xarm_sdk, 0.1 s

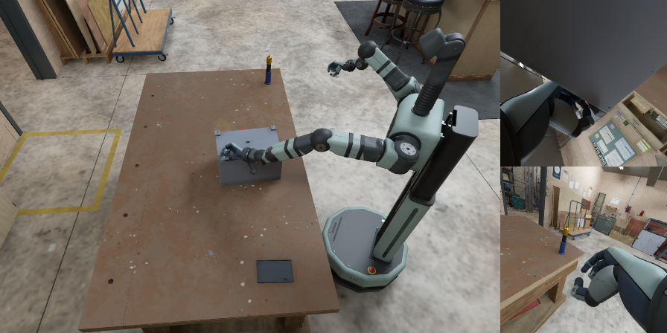R 523 -479 250, 52 27 -81, 68 -71 20, 5, tips 14 26 91, 15 52 92, 5 36 62, -8 34 55. L 792 341 206, 76 63 -17, -64 77 0, 0, tips 14 -32 91, 16 -44 92, 6 -37 58, -9 -35 52. Base. Camera 232 1180 1251, 29 -60 -75, -90 -44 0
right.set_servo_cartesian([522.8, -479.3, 250.0, 166.1, -33.7, 51.7])
right.set_gripper_position(57)
right.move_thumb(14.5, 26.3, 90.6)
right.move_index(15.1, 52.3, 91.7)
right.move_middle(5.4, 36.2, 62.4)
right.move_ring(-8.2, 33.7, 55.3)
left.set_servo_cartesian([791.9, 340.5, 206.4, -179.6, 80.1, -139.7])
left.set_gripper_position(0)
left.move_thumb(14.2, -32.2, 90.7)
left.move_index(15.9, -44.4, 91.6)
left.move_middle(5.7, -37.1, 58.0)
left.move_ring(-8.7, -34.8, 52.1)
base.move(0.0, 0.0, 0.0)

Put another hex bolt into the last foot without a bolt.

right.set_servo_cartesian([522.9, -479.3, 250.0, 166.1, -33.7, 51.7])
right.set_gripper_position(51)
right.move_thumb(14.6, 26.8, 90.6)
right.move_middle(5.4, 36.2, 62.5)
right.move_ring(-8.2, 33.6, 54.6)
left.set_servo_cartesian([792.0, 340.6, 206.4, -179.6, 80.1, -139.7])
left.set_gripper_position(25)
left.move_thumb(14.2, -26.7, 90.7)
left.move_index(14.9, -50.9, 91.6)
left.move_middle(5.7, -36.6, 60.0)
left.move_ring(-8.7, -34.3, 53.6)
base.move(0.0, 0.2, 0.0)
